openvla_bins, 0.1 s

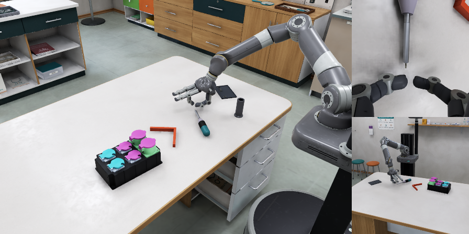R 100 -65 1631, -46 79 41, -86 -28 -42, 9, tips 0 -17 158, 30 125 157, 0 15 160, -30 123 159. Base. Camera 915, 1 -82 -57

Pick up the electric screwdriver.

128 123 125 128 128 128 16 128 128 128 128 128 128 128 128 128 128 128 128 128 128 128
